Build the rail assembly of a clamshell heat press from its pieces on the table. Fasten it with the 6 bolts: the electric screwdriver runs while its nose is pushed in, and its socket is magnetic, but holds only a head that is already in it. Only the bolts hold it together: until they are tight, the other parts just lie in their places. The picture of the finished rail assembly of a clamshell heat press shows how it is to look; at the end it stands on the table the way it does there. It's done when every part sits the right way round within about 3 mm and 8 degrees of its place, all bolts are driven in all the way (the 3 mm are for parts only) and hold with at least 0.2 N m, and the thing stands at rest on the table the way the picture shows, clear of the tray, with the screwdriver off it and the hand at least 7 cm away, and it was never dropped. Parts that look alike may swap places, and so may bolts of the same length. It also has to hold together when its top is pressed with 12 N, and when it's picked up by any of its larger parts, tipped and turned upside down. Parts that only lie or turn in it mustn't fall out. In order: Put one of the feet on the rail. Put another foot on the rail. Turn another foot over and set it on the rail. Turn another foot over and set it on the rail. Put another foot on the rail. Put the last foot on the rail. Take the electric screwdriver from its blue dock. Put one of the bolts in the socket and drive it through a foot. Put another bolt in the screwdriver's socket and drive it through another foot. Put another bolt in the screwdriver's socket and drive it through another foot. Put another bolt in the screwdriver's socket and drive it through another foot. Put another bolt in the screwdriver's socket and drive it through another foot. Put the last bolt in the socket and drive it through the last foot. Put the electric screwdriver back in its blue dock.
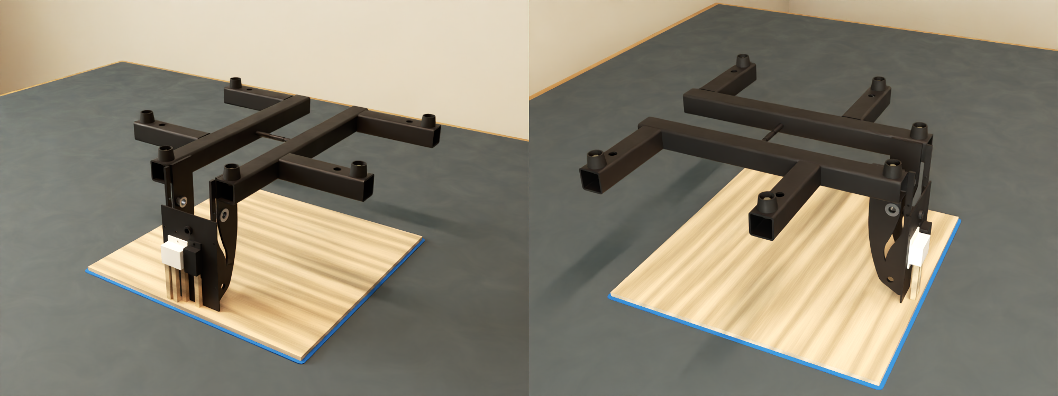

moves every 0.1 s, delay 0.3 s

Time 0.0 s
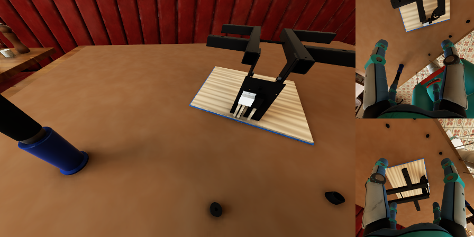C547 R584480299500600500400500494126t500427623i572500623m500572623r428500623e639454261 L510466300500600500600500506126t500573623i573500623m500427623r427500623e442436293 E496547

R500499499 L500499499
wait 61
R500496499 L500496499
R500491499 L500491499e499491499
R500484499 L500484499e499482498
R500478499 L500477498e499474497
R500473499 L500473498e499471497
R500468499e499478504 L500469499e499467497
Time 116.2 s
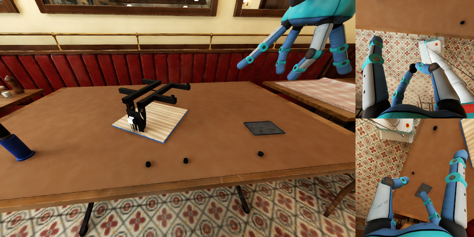C535 R564514310500600500531501595036t500476623i590500614m500525623r410500614e627437284 L416515280500600500562500579011t500511623i581500619m500486623r419500619e366461228 E476534

R499499505500499500500 L501499496500499500500m500508496 B502485433
R496498505500497500500 L500499494500497500500 B501482441
R494498507500497500500 L499499493500496500500 B499480447
R494498506500497500500 L499498491500497500500 B498478450
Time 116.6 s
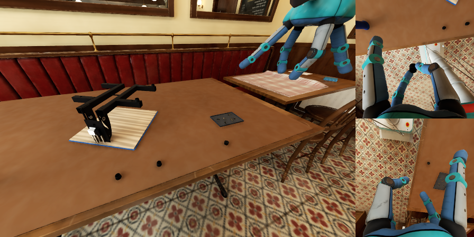C534 R564514312500600500529501596036t500476623i590500614m500525623r410500614e627437286 L418514277500600501560500580011t500511623i581500619m500486623r419500619e368461224 E476534

R496498504 L500498493 B499476452
R499499504500499500500 L501499497500499500500m500507497 B499475455
R498499505500498500500 L501499497500498500500 B499473463
R494498504500497500500 L499498492500497500500 B500472468
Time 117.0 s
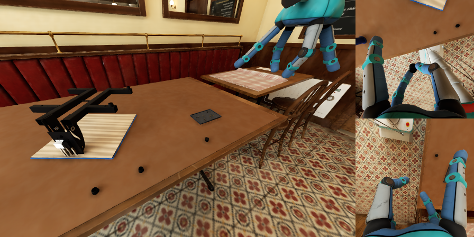C534 R560514316500600499524501597036t500476623i590500614m500525623r410500614e623436290 L415514273500600500555500583011t500511623i581500619m500487623r419500619e366460220 E476534

R493498503501497500500 L498498490500498500500 B501471475
R492499505500497500500 L497499490500497500500 B502470486
R489499505500497500500 L496499489500496500500 B505470490
R492498502500498500500 L497498490 B514469488
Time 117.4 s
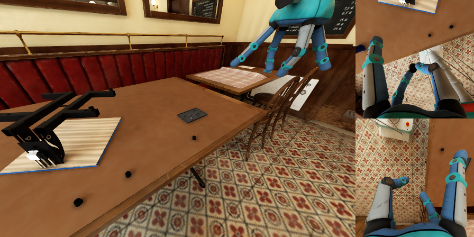C534 R554514319500600500517500599036t500476623i590500614m500525623r410500614e617435295 L413514266500600500550500587011t500511623i581500619m500486623r419500619e365460212 E476534

R496499503500498500500 L498498495500499500500 B528468493
R494500508500498500500 L497499499499498500500 B541470499
R490500507 L494501500 B552471496
R495499500 L495500500 B560472490
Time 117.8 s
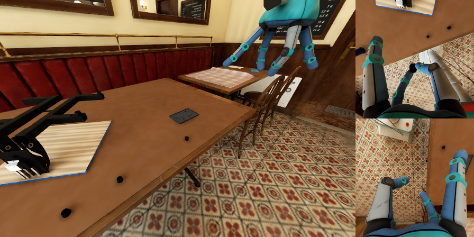C534 R551513325500600500514500599036t500476623i590500614m500525623r410500614e613433303 L411513269500600501548499588011t500511623i581500619m500486623r419500619e362459216 E476534

R502499497500501500500 L499498502500501500500 B564472487
R505499498 L502498504 B565472487
L501498503500501500500 B563472488
B557472491
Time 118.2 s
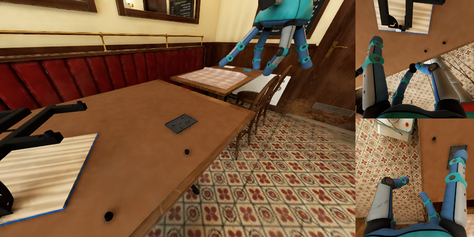C534 R548512326500600500514500599036t500476623i590500614m500525623r410500614e611431303 L408512270500600500547500588011t500511623i581500619m500486623r419500619e361457215 E476534

R498498499 L499498495 B548472497
R495498500500498500500 L500497490501498501500 B536472505
R492498501500497500500e488494506 L499498487501497500500 B522471513
R490497501501497500500 L497498486500496500500
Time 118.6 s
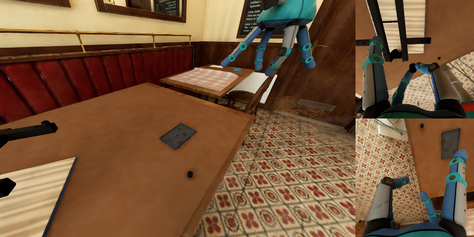C534 R547515325500600499514501599036t500476623i590500614m500525623r410500614e610434301 L407515269500600500547500588011t500511623i581500619m500487623r419500619e360460214 E476534

R490497500501497500500 L497498486500497500500
R495498500 L498498493
R505499499500501501500 L502499505500501500500
R510499497500503501500 L504499509500502500500
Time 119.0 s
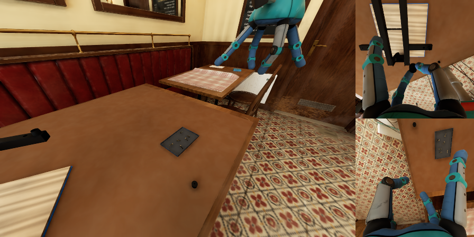C534 R544509327501600500506500600036t500476623i590500614m500525623r410500614e607426307 L410509260500600500540500592011t500511623i581500619m500487623r419500619e365453203 E476534

R508499496 L504499505500502500500
hold
R502498498 L500499500500501500500
R502499499 L501499501
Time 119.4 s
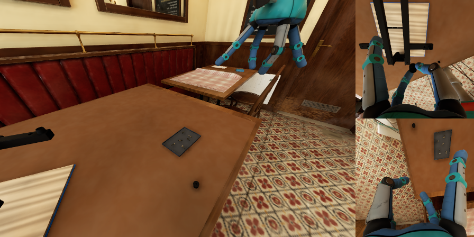C534 R548509326500600500510500600036t500476623i590500614m500525623r410500614e611427304 L411509263500600500543500590011t500511623i581500619m500487623r419500619e365454207 E476534

R501499499500501500500 L501498501
R500498499500500500500 L500498499 B500500500
hold
R501498498 L501498497
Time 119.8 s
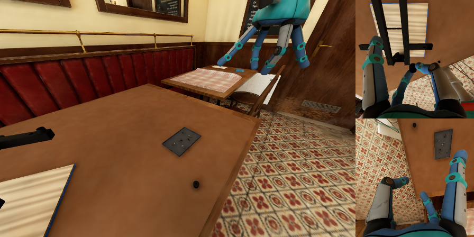C534 R546513325500600500511500599036t500476623i590500614m500525623r410500614e609431303 L408513265500600500544500590011t500511623i581500619m500487623r419500619e362458209 E476534

hold
E505500
L500499499 E525500
R500498499 E555500
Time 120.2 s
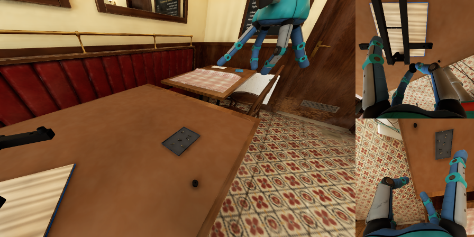C534 R547513323500600500510500600036t500476623i590500614m500525623r410500614e610431302 L409513262500600500544500590011t500511623i581500619m500487623r419500619e363458206 E476534

R501498499 Lt500495498 E589500
R501498499 L500498500 E616500
E630500
E629500
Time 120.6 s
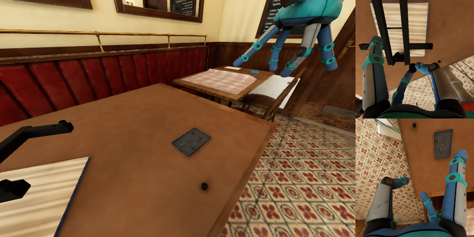C534 R554513321500600500519500598036t500476623i590500614m500525623r410500614e615431293 L411513272500600500552500585011t500511623i581500619m500487623r419500619e360458221 E487534

E613500
E584500
hold
hold
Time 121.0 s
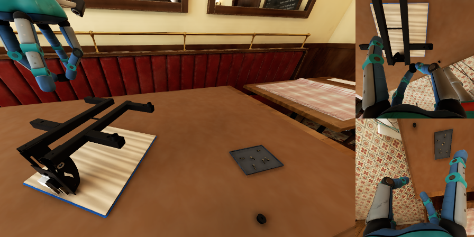C535 R594513283500600500565500576036t500476623i590500614m500525623r410500614e633431229 L446513312500600500588500548011t500511624i581500619m500487623r419500619e376458293 E518534

L500499499
hold
hold
hold
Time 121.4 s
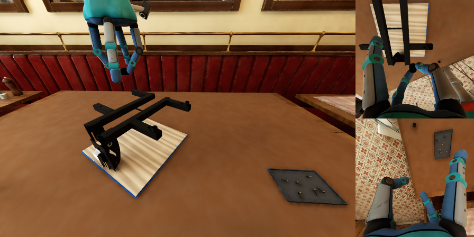C535 R605514248500600500584500554036t500476623i590500614m500525623r410500614e627432184 L471514317500600500598500521011t500511624i581500619m500487623r419500619e399459319 E528534

hold
hold
hold
hold
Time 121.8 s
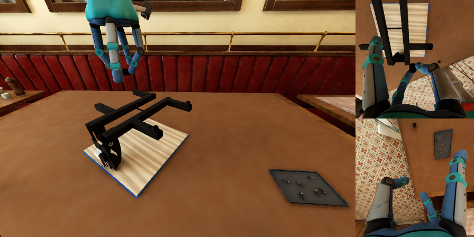C535 R605514247500600500585500553036t500476623i590500614m500525623r410500614e627432183 L472515317500600500598500521011t500511624i581500619m500487623r419500619e400459319 E528534

hold
Lt500495497
hold
hold
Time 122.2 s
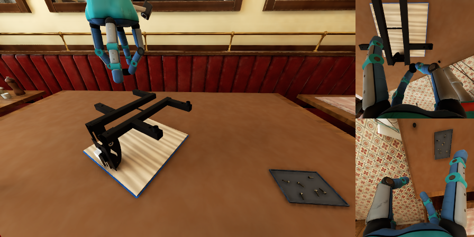C535 R605514247500600500585500553036t500476623i590500614m500525623r410500614e627433183 L472515317500600500598500521011t500511624i581500619m500487623r419500619e400459319 E528534

hold
hold
hold
hold
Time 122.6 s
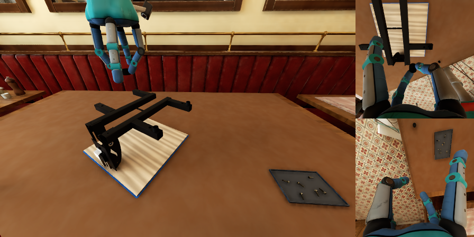C535 R605514247500600500585500553036t500476623i590500614m500525623r410500614e627433184 L472515317500600500598500521010t500511623i581500619m500486623r419500619e400459319 E528534

hold
R498494500 L498494500
R497490500 L496489502
R490490502 L489487506
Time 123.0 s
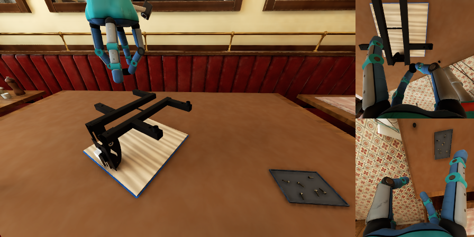C535 R605514247500600500585500553036t500476623i590500614m500525623r410500614e627433183 L472515317500600500598500521010t500511623i581500619m500486623r419500619e400459319 E528534

R481495505 L480488512
R475506508 L470494519m500508496
R472518508 L463501524
R472529507e495499538 L462508526
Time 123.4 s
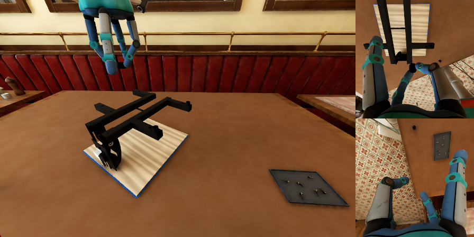C535 R601512248500600500585500553036t500476623i590500614m500525623r410500614e626431186 L467510321500600500598500521010t500511623i581500619m500486623r419500619e395457316 E528534

R472536506 L464513526
R473540505 L464517524
R475541504 L464521523
R476540502 L464522523
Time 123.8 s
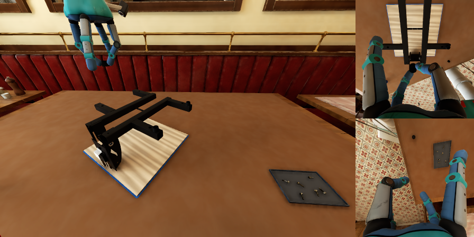C535 R589524252500600500585500553036t500476623i590500614m500525623r410500614e624431202 L452514332500600500598500521010t500511623i581500619m500487622r419500619e383455307 E528534

R477540502e490522542 L465521523
R477540503 L468522522m500507497
R477540503 L473524519
R478540503 L480524513
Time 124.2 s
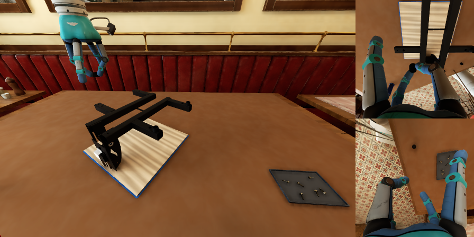C534 R579544254500600500585500552036t500476623i590500614m500525623r410500614e621441221 L437525344500600500598500519010t500511623i581500619m500487622r419500619e378457305 E528534

R480540504 L488521508
R481540503 L493515504
R482538501e486537521 L497509501
R485532500 L499504499
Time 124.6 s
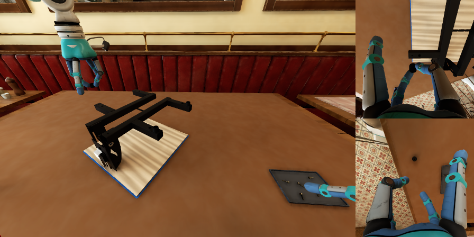C534 R569562256500600500585500552036t500476623i590500614m500525623r410500614e616457236 L428536351500600500598500519010t500511623i581500619m500487623r419500619e377460304 E528534

R489526500
R494518500
R497511500
R499504500
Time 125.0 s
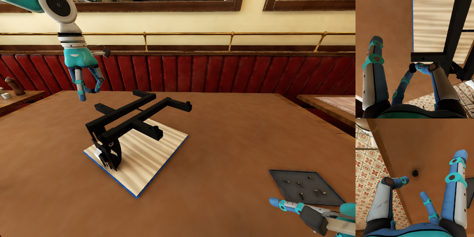C534 R562577256500600500585500552036t500476623i590500614m500525623r410500614e611471243 L427539351500600500598500519010t500511623i581500619m500487623r419500619e377461305 E528534

hold
hold
hold
hold
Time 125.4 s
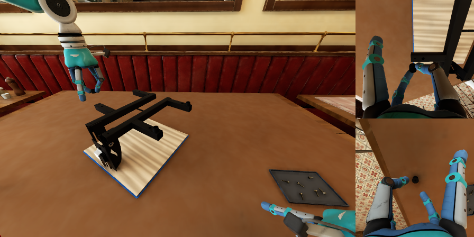C534 R562581257500600500585500552036t500476623i590500614m500525623r410500614e610475244 L427539352500600500598500519010t500511623i581500619m500487623r419500619e377461305 E528534

hold
hold
hold
hold
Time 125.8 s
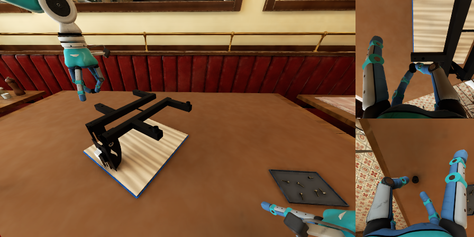C534 R562581257500600500585500552036t500476623i590500614m500525623r410500614e610475244 L427539352500600500598500519010t500511623i581500619m500487623r419500619e377461305 E528534

hold
Lt500496498m500508496
hold
hold
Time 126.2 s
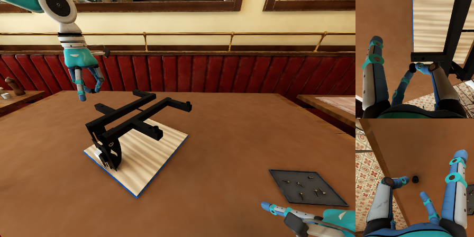C534 R562581257500600500585500552036t500476623i590500614m500525623r410500614e610475244 L427539352500600500598500519010t500511623i581500619m500487623r419500619e377461305 E528534

hold
Lt500495498m500507497
hold
L500499499
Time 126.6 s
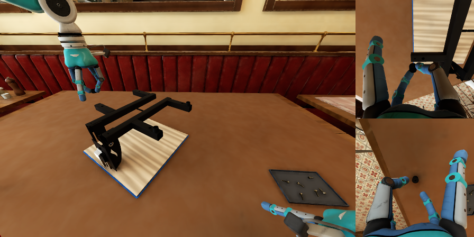C534 R562581257500600500585500552036t500476623i590500614m500525623r410500614e610475244 L427539352500600500598500519010t500511623i581500619m500487622r419500619e377461305 E528534

L500504498
L500509497
L501515497
L501519497
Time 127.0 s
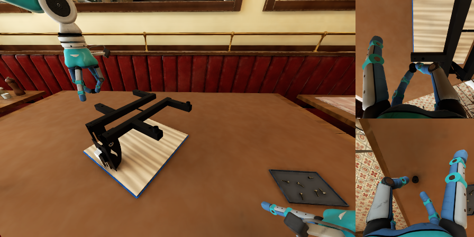C534 R562581257500600500585500552036t500476623i590500614m500525623r410500614e610475244 L427540351500600500598500520010t500511623i581500619m500487622r419500619e377461305 E528534

L500517498
L499512499
L500508499
L500504499
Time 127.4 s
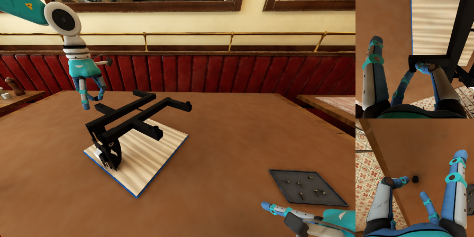C534 R562581257500600500585500552036t500476623i590500614m500525623r410500614e610475244 L428548350500600500598500519010t500511623i581500619m500487622r419500619e378465307 E528534

hold
Lt500496498m500505498
Lt500499499m500502499
L500499500t500501500m500499500
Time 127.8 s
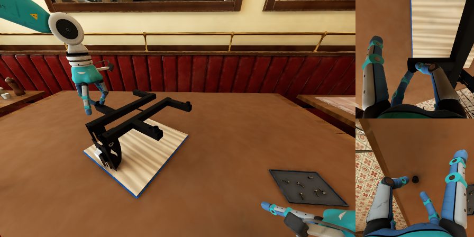C534 R562581257500600500585500552036t500476623i590500614m500525623r410500614e610475244 L428551350500600500598500519010t500511623i581500619m500487622r419500619e379466307 E528534

Lt500502500m500498500
Lt500504500m500497500
Lt500506500i501500499m500496500r499500499
Lt500513500i508500495m500489500r492500495
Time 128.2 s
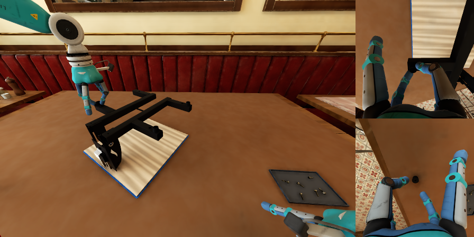C534 R562581257500600500585500552036t500476623i590500614m500525623r410500614e610475244 L428551350500600500598500519013t500512623i581500619m500485623r419500619e379466307 E528534

Lt500514499i511500493m500492500r490500494
Li511500492r491500494
Lt500502500i508500494r492500494
Lr494500495
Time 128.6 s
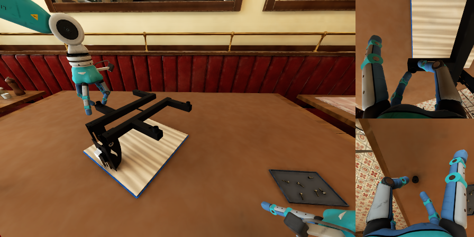C534 R562581257500600500585500552036t500476623i590500614m500525623r410500614e610475244 L428551350500600500598500519032t500523623i587500616m500478623r414500616e379466307 E528534

Lr495500496
Li503500497
Lt500499500
Li502500498r499500499
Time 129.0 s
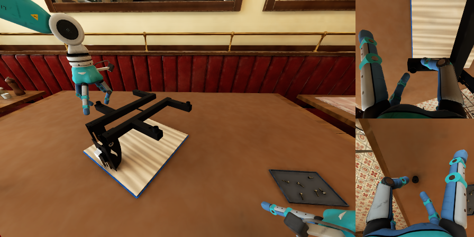C534 R562581257500600500585500552036t500476623i590500614m500525623r410500614e610475244 L428551350500600500598500519036t500526623i594500611m500476623r406500610e379466307 E528534

hold
Li502500498
Li503500497
hold
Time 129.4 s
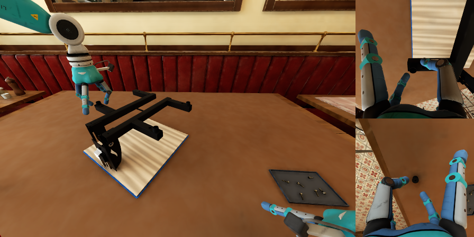C534 R562581257500600500585500552036t500476623i590500614m500525623r410500614e610475244 L428551350500600500598500519035t500525623i594500611m500476623r404500609e379466307 E528534

Li502500498
hold
hold
Li502500498
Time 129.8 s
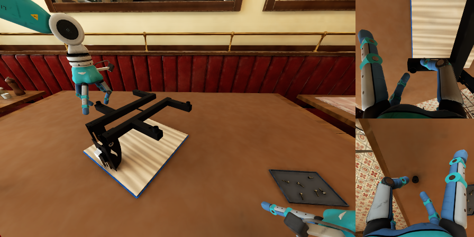C534 R562581257500600500585500552036t500476623i590500614m500525623r410500614e610475244 L428551350500600500598500519035t500525623i593500611m500476623r404500608e379466307 E528534

hold
Li502500498
Li504500496
hold
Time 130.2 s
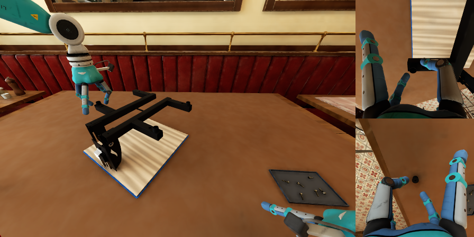C534 R562581257500600500585500552036t500476623i590500614m500525623r410500614e610475244 L428551350500600500598500519035t500525623i592500612m500476623r404500608e379466307 E528534

R500495499 L500494499
R502489499 L500488498
R507479499 L502480497
R513468498 L506473495
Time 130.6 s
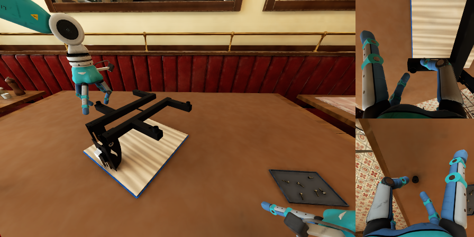C534 R562580257500600500585500552036t500476623i590500614m500525623r410500614e610474244 L428550350500600500598500519035t500525623i592500612m500476623r404500608e379466307 E528534

R519460496 L515470489
R523456495e513455477 L525469482
R525455495 L532470477e506491504
R525455495 L535472474
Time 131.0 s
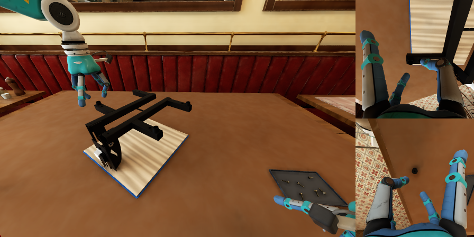C534 R567568256500600500585500552036t500476623i590500614m500525623r410500614e615462239 L431540348500600500598500520035t500525623i592500612m500476623r404500608e378462305 E528534

R526455494 L536472474
R525456494 L536473474
R525455495499500499500 L535474475
R526455496 L534477474500500500500
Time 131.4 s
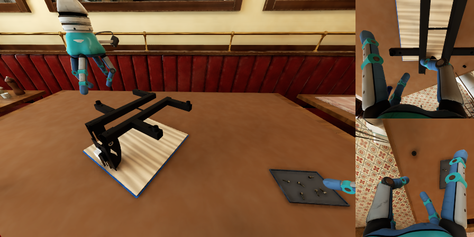C535 R579547253500600500585500553036t500476623i590500614m500525623r410500614e621442224 L445527335500600500598500521035t500525623i592500612m500476623r404500608e381458305 E528534

R525457496 L531482477
R524460496e504485461 L527486481
R521465498 L520490486
R517470499 L513493492
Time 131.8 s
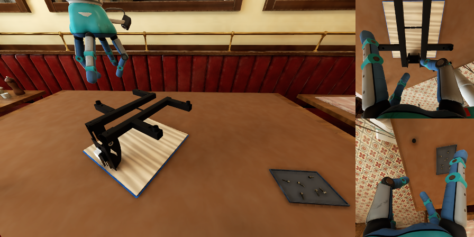C535 R590529251500600500585500553036t500476623i590500614m500525623r410500614e624432204 L460517324500600501598500521035t500525623i592500612m500476623r404500608e389458312 E528534

R512478499 L507496496
R508486499
R504492499
hold
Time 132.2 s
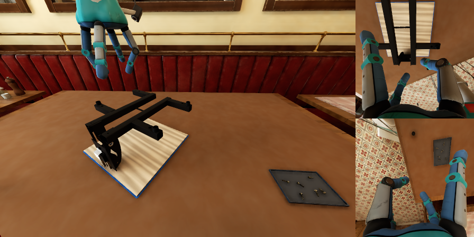C534 R597518251500600500585500552036t500476623i590500614m500525623r410500614e624430193 L467516322500600500598500520035t500525623i592500612m500476623r404500608e395460319 E528534

hold
hold
hold
hold
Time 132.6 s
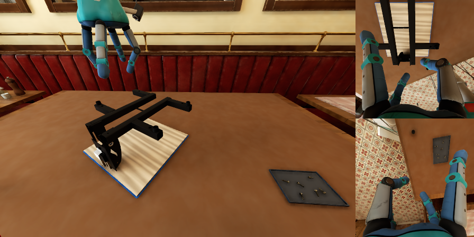C534 R598516251500600499585500552036t500476623i590500614m500525623r410500614e624430191 L467516322500600500598500520035t500525623i592500612m500476623r404500608e395460319 E528534

B502500500
B504500499
hold
R500498499
